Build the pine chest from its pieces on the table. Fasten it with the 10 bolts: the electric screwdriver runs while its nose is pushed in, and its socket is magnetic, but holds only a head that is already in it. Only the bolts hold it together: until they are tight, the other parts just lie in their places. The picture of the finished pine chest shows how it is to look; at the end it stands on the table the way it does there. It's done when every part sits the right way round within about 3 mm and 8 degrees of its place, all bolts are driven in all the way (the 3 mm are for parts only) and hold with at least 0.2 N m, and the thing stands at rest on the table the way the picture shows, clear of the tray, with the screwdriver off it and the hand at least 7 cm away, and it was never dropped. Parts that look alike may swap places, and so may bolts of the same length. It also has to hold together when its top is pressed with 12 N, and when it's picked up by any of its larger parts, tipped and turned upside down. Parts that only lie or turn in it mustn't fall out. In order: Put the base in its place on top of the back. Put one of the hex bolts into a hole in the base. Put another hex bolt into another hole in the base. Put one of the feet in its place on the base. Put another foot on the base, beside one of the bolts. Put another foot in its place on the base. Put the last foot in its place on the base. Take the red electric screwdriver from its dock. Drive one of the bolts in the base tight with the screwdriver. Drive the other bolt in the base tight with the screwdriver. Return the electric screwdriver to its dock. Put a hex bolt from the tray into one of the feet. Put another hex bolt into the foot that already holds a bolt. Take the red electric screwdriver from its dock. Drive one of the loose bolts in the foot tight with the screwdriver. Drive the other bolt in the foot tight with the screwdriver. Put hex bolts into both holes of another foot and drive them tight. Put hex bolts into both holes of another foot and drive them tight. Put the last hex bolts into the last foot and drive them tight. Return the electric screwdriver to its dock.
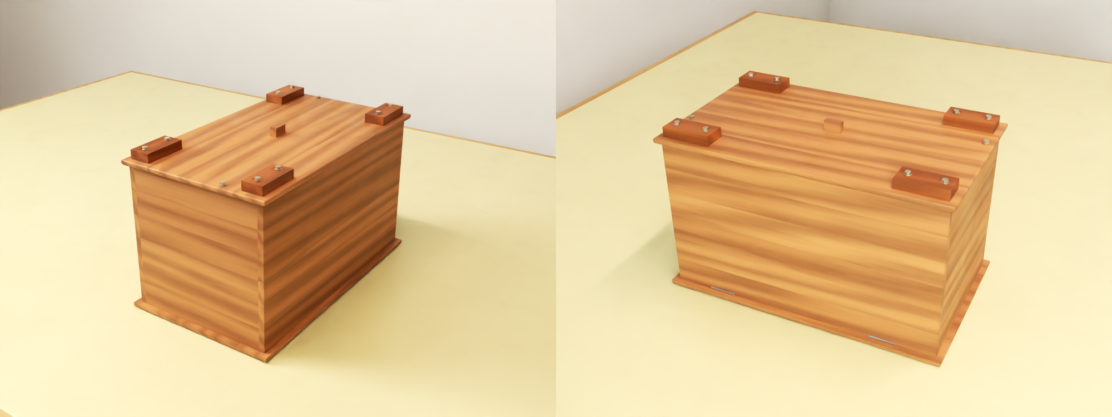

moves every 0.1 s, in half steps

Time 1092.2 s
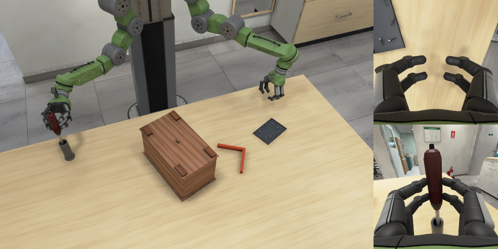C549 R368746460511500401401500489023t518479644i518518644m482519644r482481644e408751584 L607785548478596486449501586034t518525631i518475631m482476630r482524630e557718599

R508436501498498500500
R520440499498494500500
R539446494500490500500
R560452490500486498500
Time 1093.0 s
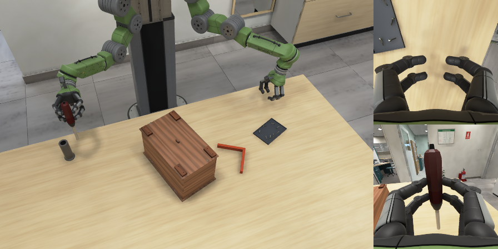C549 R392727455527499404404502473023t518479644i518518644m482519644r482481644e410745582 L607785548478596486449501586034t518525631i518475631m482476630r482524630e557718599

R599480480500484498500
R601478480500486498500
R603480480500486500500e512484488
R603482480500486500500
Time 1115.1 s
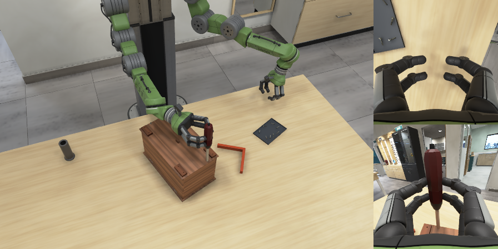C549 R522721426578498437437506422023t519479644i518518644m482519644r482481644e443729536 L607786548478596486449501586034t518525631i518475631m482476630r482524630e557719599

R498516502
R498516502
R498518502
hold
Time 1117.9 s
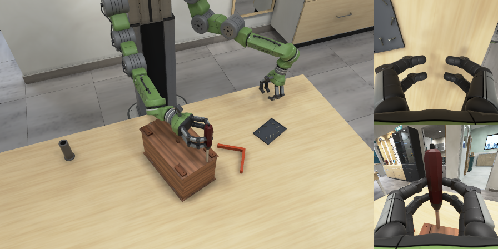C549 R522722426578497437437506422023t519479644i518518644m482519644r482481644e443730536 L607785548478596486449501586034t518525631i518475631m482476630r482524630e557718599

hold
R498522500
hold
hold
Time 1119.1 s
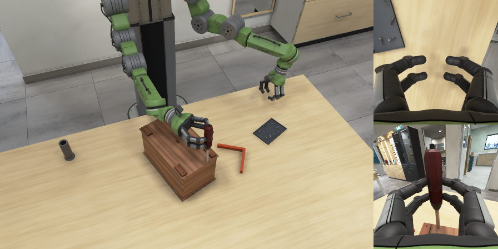C549 R522722426578497437437506422023t519479644i518518644m482519644r482481644e443730536 L607785548478596486449501586034t518525631i518475631m482476630r482524630e557718599

R498520502
hold
hold
hold
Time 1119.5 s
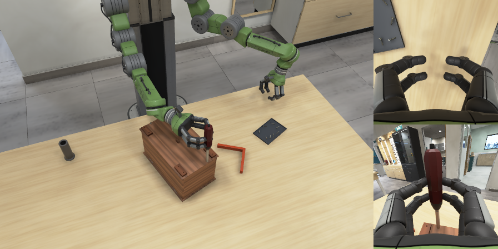C549 R522722426578497437437506422023t519479644i518518644m482519644r482481644e443730536 L607785548478596486449501586034t518525631i518475631m482476630r482524630e557719599

hold
hold
Re500530498
Le502500498
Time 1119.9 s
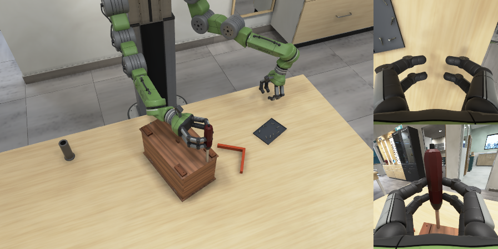C549 R522722426578497437437506422023t519479644i518518644m482519644r482481644e443732536 L607785548478596486449501586034t518525631i518475631m482476630r482524630e557719599

Ri500470484m500469484r500529487
Ri500467482m500466482r500527489
Ri500469484m500468484r500528487
Ri500471485m500470485r500530486
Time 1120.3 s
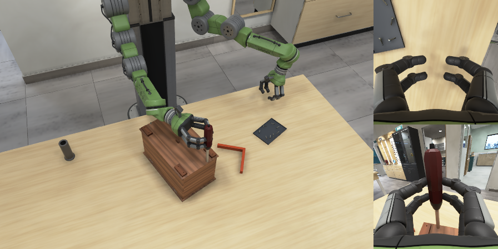C549 R522722426578497437438506422023t519479645i518518644m482519644r482480644e443733536 L607786548478596486449501586034t518525631i518475631m482476630r482524630e557718599

hold
R498520502
hold
hold
R498520500
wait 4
Rr501530486
Ri501471485m501470485r501530486
Ri501471485m501470485r501530486
Ri501471485m501470485r501530486
Ri501471485m501470485r501530486
Ri501471485m501470485r501530486
Ri501471485m501470485
Ri501471485m501470485
hold
R498516502
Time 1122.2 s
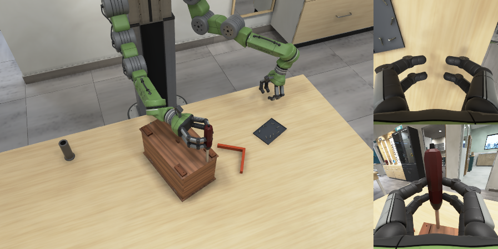C549 R522722426578497437437506422023t519479645i518518644m482519644r482480644e443733536 L607785548478596486449501586034t518525631i518475631m482476630r482524630e557719599

R498512502
R498506502
R498502502
R498498502
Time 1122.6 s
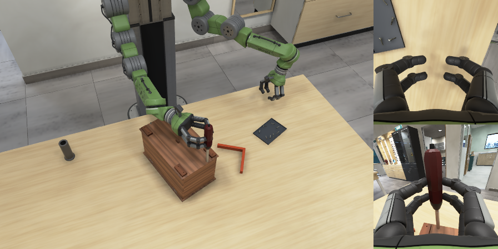C549 R522722426578498437437506422023t519479645i518518644m482519644r482480644e443732536 L607786548478596486449501586034t518525631i518475631m482476630r482524630e557719599

R498496502
R497492504
R497488504
R497486504
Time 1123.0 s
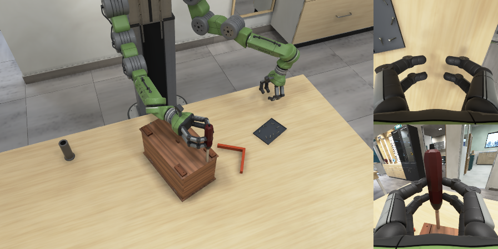C549 R522721426578499437437506422023t518479645i518518644m482519644r482480644e443732536 L607786547478596486449500586034t518525631i518475631m482476630r482524630e557719599

hold
hold
hold
R496498501
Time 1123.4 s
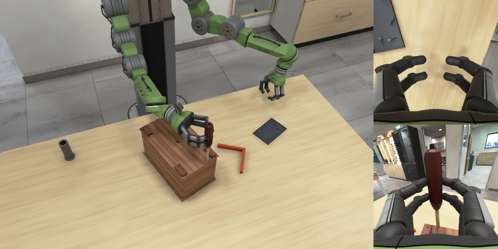C549 R522720426578499437437506422023t518479645i518518644m482519644r482480644e443731536 L607785548478596486449501586034t518525631i518475631m482476630r482524630e557718600

Re501506494
hold
hold
hold
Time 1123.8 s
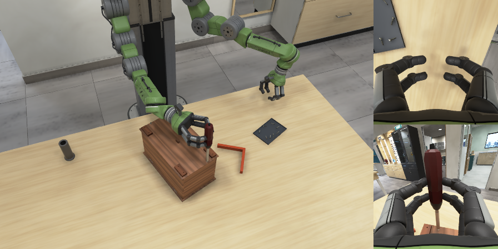C549 R522720426578499437437506422023t518479645i518518644m482519644r482480644e443732536 L607786547478596486449501586034t518525631i518475631m482476630r482524630e557719600

hold
hold
hold
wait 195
R497486504 L498488502
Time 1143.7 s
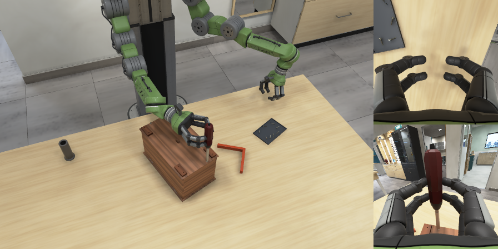C549 R522720426578499437437506422023t518479645i518518644m482519644r482480644e443732536 L607786548478596486449501586034t518525631i518475631m482476630r482524630e557719600

R497470504e503470496 L498472502e503476496
R497452504e501452496 L498454502e503458496
R495444503e501442496 L498444502e503446496
R495448503e501446496 L495446503e503448496
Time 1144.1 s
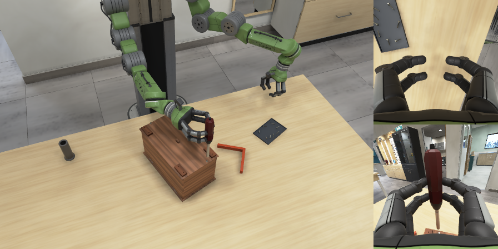C549 R522712426578499437437506422023t518479645i518518644m482519644r482480644e443724536 L607778548478596486449501586034t518525631i518475631m482476630r482524630e557712600

R496454501 L496454501e503454496
R498468502 L498470502
hold
L498496502
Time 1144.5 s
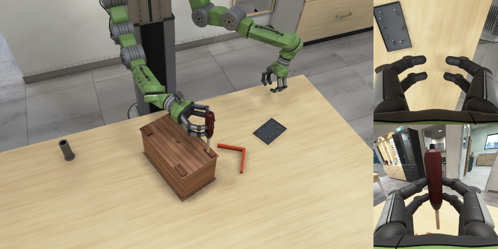C549 R522706426578499437437506422023t518479645i518518644m482519644r482480644e443718536 L607772548478596486449501586034t518525631i518475631m482476630r482524630e557706600

hold
hold
R495496503
hold
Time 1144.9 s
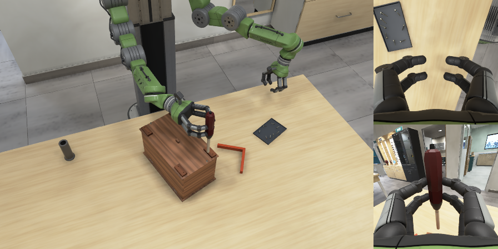C549 R522706426578499437437506422023t518479645i518518644m482519644r482480644e443718536 L607771548478596486449501586034t518525631i518475631m482476630r482524630e557706600

hold
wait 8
R495496503
R489496508500498500500
R477496517500496500500
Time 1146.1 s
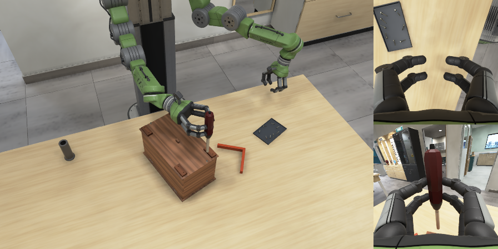C549 R522706426578499438438506422023t518479645i518518644m482519644r482480644e443718536 L607771548478596486449501586034t518525631i518475631m482476630r482524630e557706600

R461496530500494500500
R443496541500492500500
R427500553500490500500
R417502561498490500500
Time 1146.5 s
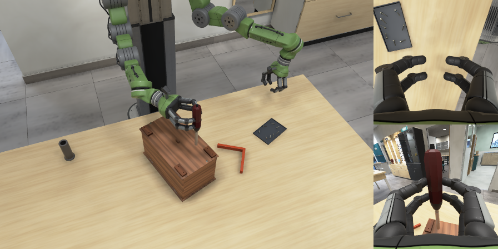C549 R509706436582499442442506419023t518479645i518518644m482519644r482480644e436725542 L607771548477596486449500586034t518525631i518475631m482476630r482524630e557706600

R414504565498490500500
R414502565500490500500
R415500563500490500500
R413500563500490500500
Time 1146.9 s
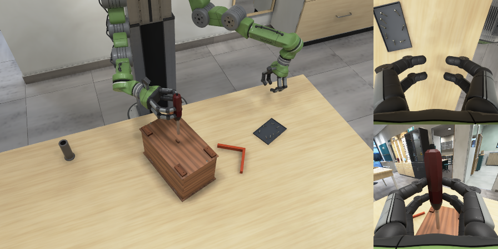C549 R494707448585500447447505416023t518479645i518518644m482519644r482480644e426732553 L607771548477596486449500586034t518525631i518475631m482476630r482524630e557706599

R413502563500490500500
R413504563498490500500
R414508565498488500500
R419510564500488500500
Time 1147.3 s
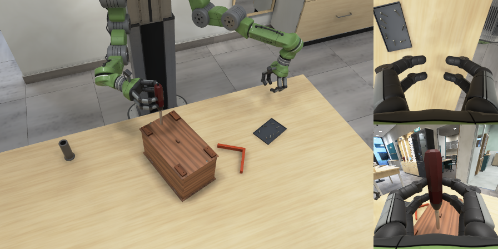C549 R474709463588499453453505412023t518479645i518518644m482519644r482480644e418737563 L607771548477596486449501586034t518525631i518475631m482476630r482524630e557706599

R428514555500488500500 L498498502
R438516545500488500500
R456514531
R472508520500494500500
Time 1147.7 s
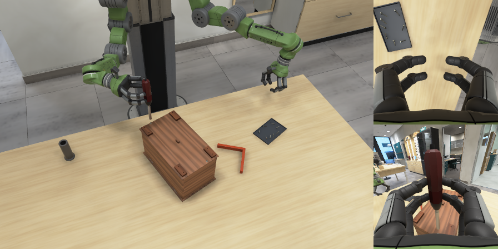C549 R463712471591500458458505409023t518479645i518518644m482519644r482480644e414739569 L607771548478596486449501586034t518525631i518475631m482476630r482524630e557706599

R488502512
R495500505
hold
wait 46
R498500502
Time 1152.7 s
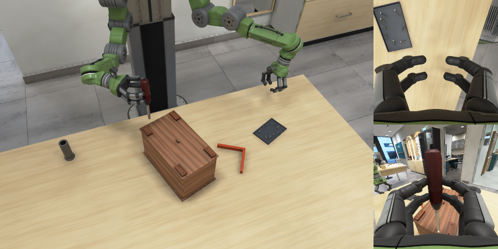C549 R462712472591500459459505409023t518479645i518518644m482519644r482480644e414739570 L607771548478596486449501586034t518525631i518475631m482476630r482524630e557706599

R500508502498500498500
R499514504499500496500
R499518504
R498518502
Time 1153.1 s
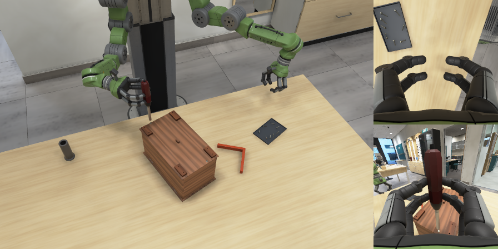C549 R463715472591498459459505409023t518479645i518518644m482519644r482480644e414741571 L607771548478596486449501586034t518525631i518475631m482476630r482524630e557706599

R498518502
R498514502498500500500
R500508502
hold
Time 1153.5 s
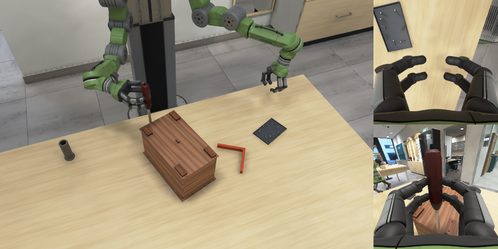C549 R463718472591498459459504409023t518479645i518518644m482519644r482480644e414742571 L607771548478596486449501586034t518525631i518475631m482476630r482524630e557706599

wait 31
R498498502
R498500502
R497502504
R497502504
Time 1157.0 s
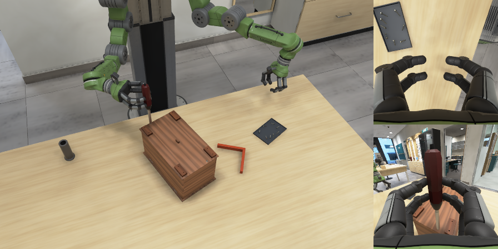C549 R463719472591498459459504409023t518479645i518518644m482519644r482480644e414742572 L607771548478596486449501586034t518525631i518475631m482476630r482524630e557706599

hold
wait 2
R500500502
hold
R500502502
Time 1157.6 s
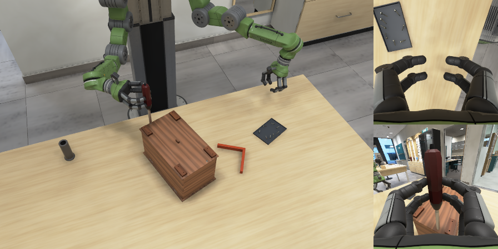C549 R463719472591498459459504409023t518479645i518518644m482519644r482480644e414742572 L607771548478596486449501586034t518525631i518475631m482476630r482524630e557706599

hold
R498502502
hold
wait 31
R498506502
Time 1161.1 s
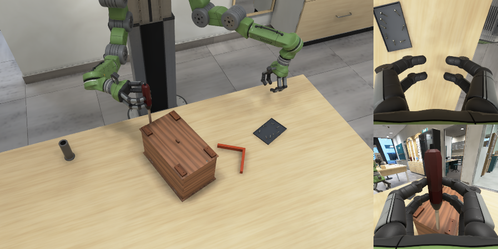C549 R463719472591498459459504409023t518479645i518518644m482519644r482480644e414742572 L607771548478596486449501586034t518525631i518475631m482476630r482524630e557706599

R498508502
R498508502
R498508502
R500510500
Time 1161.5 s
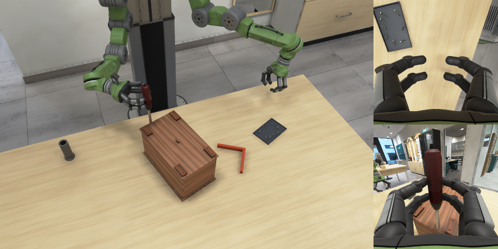C549 R463720472591497459459504409023t519479645i518518644m482519644r482480644e414742572 L607771548478596486449501586034t518525631i518475631m482476630r482524630e557706599

hold
R498508502
R498508502
R498508502
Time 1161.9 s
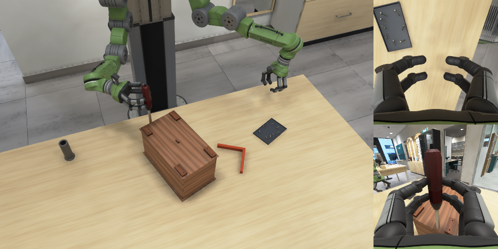C549 R463720472591497459459504409023t519479645i518518644m482519644r482480644e414742572 L607771548478596486449501586034t518525631i518475631m482476630r482524630e557706599

R498510500
hold
hold
R500510502
